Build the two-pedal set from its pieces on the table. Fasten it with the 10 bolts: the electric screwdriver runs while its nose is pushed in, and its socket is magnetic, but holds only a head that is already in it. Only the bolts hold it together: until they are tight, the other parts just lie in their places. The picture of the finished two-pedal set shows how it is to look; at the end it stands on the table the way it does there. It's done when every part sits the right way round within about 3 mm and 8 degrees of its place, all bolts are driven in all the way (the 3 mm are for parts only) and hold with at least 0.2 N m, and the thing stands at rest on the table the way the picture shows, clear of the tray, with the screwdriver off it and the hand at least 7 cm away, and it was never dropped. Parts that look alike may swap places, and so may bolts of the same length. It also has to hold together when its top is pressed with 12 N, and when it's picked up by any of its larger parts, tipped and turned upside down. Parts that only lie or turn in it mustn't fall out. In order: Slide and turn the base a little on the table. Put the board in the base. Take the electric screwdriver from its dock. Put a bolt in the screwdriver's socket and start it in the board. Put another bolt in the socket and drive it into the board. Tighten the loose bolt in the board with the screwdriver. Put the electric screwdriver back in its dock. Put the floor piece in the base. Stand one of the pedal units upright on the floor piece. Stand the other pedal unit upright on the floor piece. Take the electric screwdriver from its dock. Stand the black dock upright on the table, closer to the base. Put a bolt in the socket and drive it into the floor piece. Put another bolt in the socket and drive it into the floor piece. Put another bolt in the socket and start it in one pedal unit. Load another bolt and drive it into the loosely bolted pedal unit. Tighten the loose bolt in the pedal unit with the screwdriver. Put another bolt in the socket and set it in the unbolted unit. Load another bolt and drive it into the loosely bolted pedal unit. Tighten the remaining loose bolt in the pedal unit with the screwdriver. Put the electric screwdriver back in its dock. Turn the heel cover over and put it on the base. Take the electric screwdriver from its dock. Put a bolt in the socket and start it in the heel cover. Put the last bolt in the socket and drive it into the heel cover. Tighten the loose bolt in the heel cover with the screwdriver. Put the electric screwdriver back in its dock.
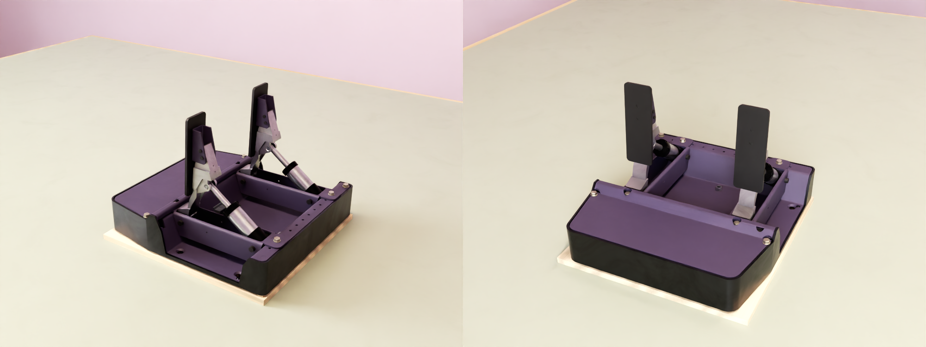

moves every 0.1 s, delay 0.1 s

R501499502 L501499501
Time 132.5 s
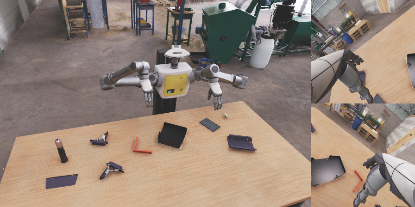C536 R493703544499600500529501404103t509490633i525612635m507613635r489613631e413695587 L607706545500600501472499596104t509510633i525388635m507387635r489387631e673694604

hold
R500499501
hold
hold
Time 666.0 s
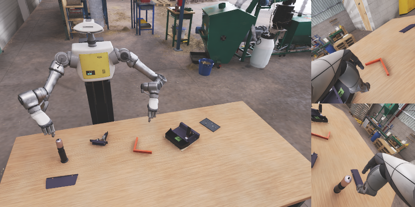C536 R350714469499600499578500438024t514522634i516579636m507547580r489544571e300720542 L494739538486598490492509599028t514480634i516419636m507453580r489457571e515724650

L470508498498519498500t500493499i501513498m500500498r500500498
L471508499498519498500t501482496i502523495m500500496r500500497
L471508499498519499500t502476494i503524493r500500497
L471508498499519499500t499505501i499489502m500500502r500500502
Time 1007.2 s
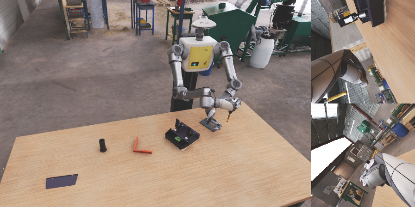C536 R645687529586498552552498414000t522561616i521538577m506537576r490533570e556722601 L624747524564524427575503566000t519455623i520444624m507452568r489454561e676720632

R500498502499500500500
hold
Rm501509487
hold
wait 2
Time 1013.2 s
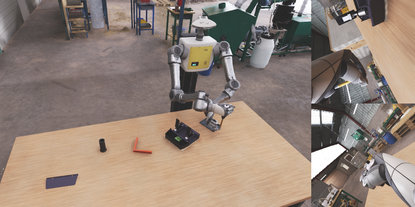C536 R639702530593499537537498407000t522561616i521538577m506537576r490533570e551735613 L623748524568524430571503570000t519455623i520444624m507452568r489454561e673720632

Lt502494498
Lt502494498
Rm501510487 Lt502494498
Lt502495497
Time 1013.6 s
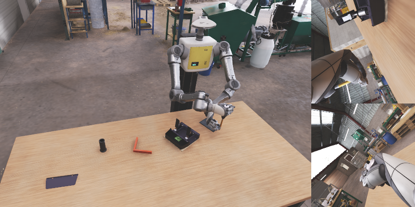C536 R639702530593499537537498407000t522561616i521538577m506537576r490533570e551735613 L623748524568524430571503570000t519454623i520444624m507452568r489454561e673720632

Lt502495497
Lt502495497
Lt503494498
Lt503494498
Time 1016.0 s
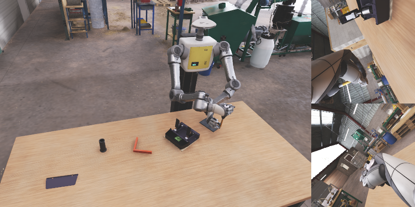C536 R639702530593499537537498407000t522561616i521538577m506537576r490533570e551735613 L623744524568524430571503570000t519454623i520444624m507452568r489454561e673719631

Lt503495497
Rm501509487 Lt503495497
L501498502t503494498
L501497502t503494498
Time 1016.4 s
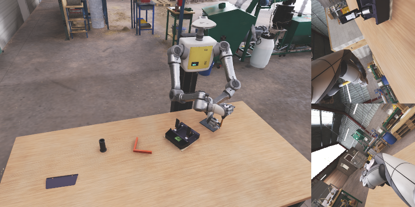C536 R639702530593500537537498407000t522561616i521538577m506537576r490533570e551735613 L623744524568524430571503570000t519455623i520444624m507452568r489454561e674719631

L500497501500497500500t503494498
Rr500511488 L500498500500490500500t503495497
Lt503495497
L500498502499502500500t503495497
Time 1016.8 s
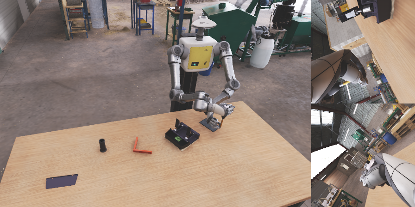C536 R639702530593499537537497407000t522561616i521538577m506537576r491533570e551735613 L624744524573524436565503576000t519455623i520444624m507452568r489454561e669720631

L502498503499512500500t503494498
Rm500510487 L504498503500516500500t503494498e532493503
L504498502500511500500t503494498
L501498501500498500500t503495497
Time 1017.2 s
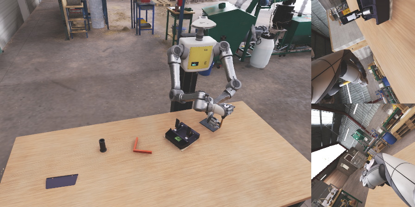C536 R639702530593500537537497407000t522561616i521538577m506537576r491533570e551735613 L624743524563523426576503565000t519454623i520444624m507452568r489454561e679718632

L499498500500491500500t503495497
Rr499511489 L498498501t503495497
L500498502500498500500t503494498
Lt503494498
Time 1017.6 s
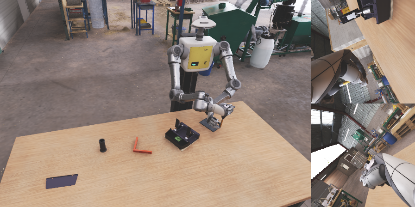C536 R639702530593499537537497407000t522561616i521538577m506537576r491533570e551735613 L623743524568523430571503570000t519455623i520444624m507452568r489454561e674719631

Rm499509487 Lt503494498
Lt503495497
Lt503495497
L500499501t503495498
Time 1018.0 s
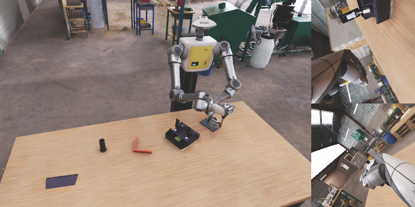C536 R639702530593499537537497407000t522561616i521538577m506537576r490533570e551735613 L624743524568524430571503570000t519454623i520444624m507452568r489454561e674719631

L500500501t503495498i500504498m499500501
Ri501509484 L500502501t503495498
L500503502t503495498
L500504502t503495498m500500501r500501501
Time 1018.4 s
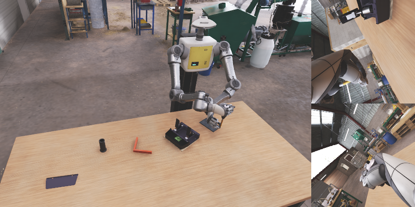C536 R639702530593499537537497407000t522561616i521538577m506537576r490533570e551735613 L624744524568523430571503570000t519455623i520444624m507452569r489454561e674719631

Rm500510487 L501504502t503495497
L501503501t501495498i501505498
L501502501t500496498m500500501r500500501
Lt500496499
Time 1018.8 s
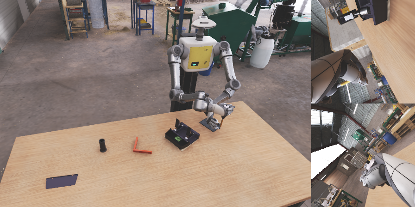C536 R639702530593499537537498407000t522561616i521538577m506537576r490533570e551735613 L624746524568524430571503570000t519453622i520444623m507452569r489454562e673720632

L500499502t500497499i500504498m500500501
Lt500497499m500500502r500500501
Lt500497499r500501501
Lm500500502r500501502
Rm501509487 Lm500500502
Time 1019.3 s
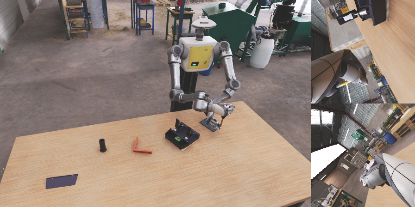C536 R639702530593499537537498407000t522561616i521538577m506537576r490533570e551735613 L624747524568524430571503570000t519453622i520444624m507452571r489455564e673720632

hold
hold
Lm500500501
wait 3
Rm500510487
hold
hold
L499498503
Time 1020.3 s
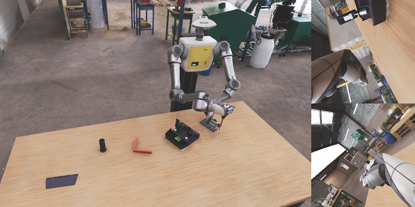C536 R639702530593499537537498407000t522561616i521538577m506537576r490533570e551735613 L624746524568524430571503570000t519453622i520444624m507453573r489455565e673720632

L498498504
Rr499511488 L496498505
L495497507
L494497509501501501500
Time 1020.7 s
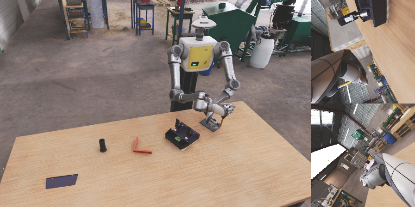C536 R639702530593499537537498407000t522561616i521538577m506537576r490533570e551735613 L622746525568524430571503570000t519453622i520444624m507453573r489455565e673720632

Rm499510487 L495498512504502502500t500498499i500502499m500500501r500500501
R500496502 L498500514507504503500t499504500i500497500m500500502r500501503
R498494504 L501502515510506504500t498510500i499491500m500500506r500501505
R493494507r499511489 L505503515513508505500t498512500i499489500r500501505e525494503
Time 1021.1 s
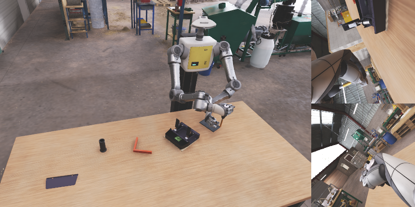C536 R638701531593499537537497407000t522561616i521538577m506537576r490533570e551735613 L621747530563533429575499566000t518458622i519441623m507453576r489456568e678721634

R483497512500501500500 L506504516514509506500m500501504
R472501519500502500500 L506504516515510506500i499496500m500500502
R463505524 L505504516515510505500
R457508528499501501500 L505504516516510505500
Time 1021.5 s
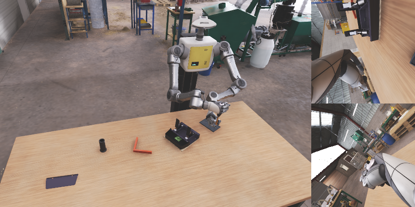C536 R628702537594499534534498406000t522561616i521538577m506537576r490533570e543741620 L623750537550551430584491553007t517466622i518432624m507453580r489457571e690717635

R454510529499501500500m500509487 L505505516516510506500
R453511529499501500500 L505505515516509505500
R453512529500501500500 L505505515516510505500
R453512530500501500500 L505505515516510505500
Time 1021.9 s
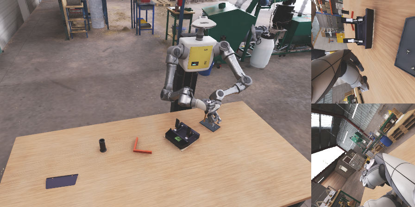C536 R609707550595499531531498405000t522561616i521538577m506537576r490533570e529749634 L624753543536569438591486538008t517466622i518432624m507453580r489457571e699710634

R453512531499501500500 L506505515516510505500
R453512530m501510487 L506505514516510505500
R454513529499500501500 L506505514516510504500e512466491
R457514527500501501500 L505505515516511504500
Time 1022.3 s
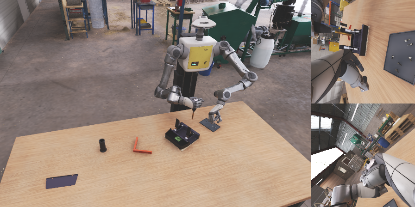C536 R592712561596499529529497404000t522561616i521538577m506537576r490533570e519753647 L625756549525582448596485523008t517466622i518432624m507453580r489457571e705702633

R463515523 L505505515516511504500
R473516517 L505506514516511504500
R484515511 L506507513516511503500
R493512505 L506506513516511503500
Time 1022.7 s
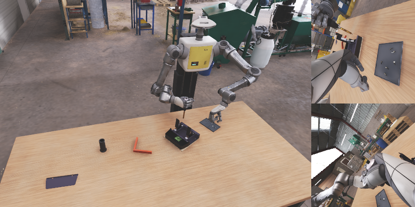C536 R578718570596500527527498404000t522561616i521538577m506537576r490533570e510754661 L627760555515592464599486503008t517466622i518432624m507453580r489457571e707689629

R499506502500500500500m500509487 L506505513516511503500
R501502501 L504505514516511503500
L503506515516511503500
L503507515516511502500
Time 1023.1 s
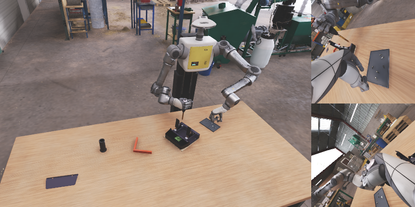C536 R577721570596499527527498404000t522561616i521538577m506537576r490533570e510755663 L629763561507598483598490485008t517466622i518432624m507453580r489457571e705686627

R500498502 L504506514515511502500
L504506512513511502500
L503505510510509501500
L502504508507506500500
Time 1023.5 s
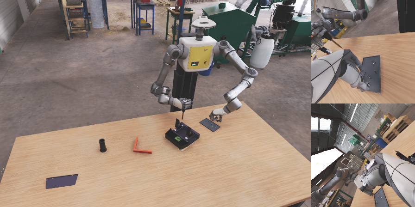C536 R577721570596499527527498404000t522561616i521538577m506537576r490533570e510754664 L630767567503600503594498467008t517466622i518432624m507453580r489457571e696690624

L502502505505503500500
L501500503
hold
hold
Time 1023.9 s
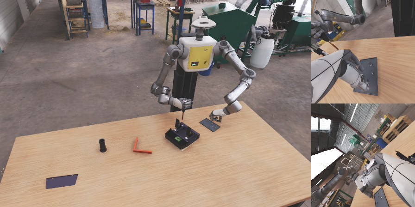C536 R577721570596499527527498404000t522561616i521538577m506537576r490533570e510754664 L630767568503600508593500464008t517466622i518432624m507453580r489457571e694691623

Rm499510487
hold
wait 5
Rm500509487
hold
